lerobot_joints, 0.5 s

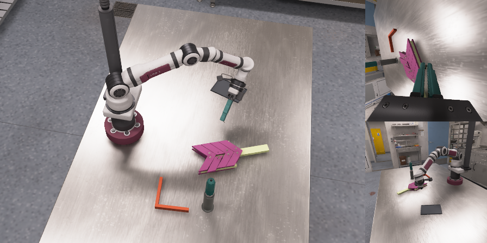R joints -28 68 56 -65 112 15, 418 93 71, -24 -66 -72, 18 69 -70, 6. Camera 445 -1022 1514, -11 59 -80, 98 19 1
{"j1.pos": -27.9, "j2.pos": 67.9, "j3.pos": 55.7, "j4.pos": -64.7, "j5.pos": 112.4, "j6.pos": 15.3, "grip.pos": 8}

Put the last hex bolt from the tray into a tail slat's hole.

{"j1.pos": -24.7, "j2.pos": 69.1, "j3.pos": 59.0, "j4.pos": -73.4, "j5.pos": 113.9, "j6.pos": -16.0, "grip.pos": 0}
